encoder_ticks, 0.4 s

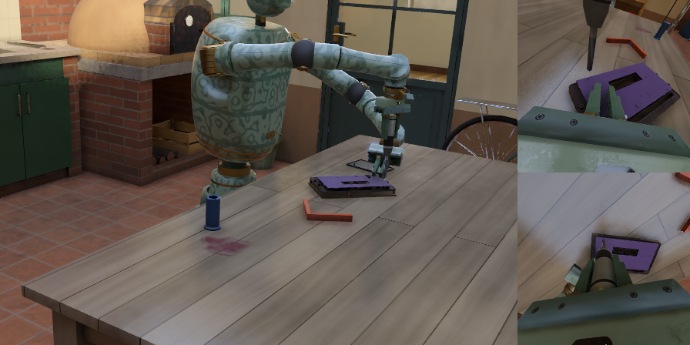R joints 111 1 -113 47 -95 98 -143, 623 -49 205, 0 0 -100, -42 -91 0, 31. L joints 68 24 -82 65 -54 43 -98, 583 -9 61, 14 -90 -41, -99 -15 0, 12. Torso joints 278. Base. Camera 1324 -1947 692, -50 81 -30, 84 54 5
3310,2058,757,2577,962,3161,416,31,2818,2322,1117,2787,1438,2534,939,12,278,0,0,2048

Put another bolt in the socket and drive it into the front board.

3304,2057,757,2578,961,3153,420,21,2818,2322,1117,2788,1438,2533,940,12,279,0,0,2048
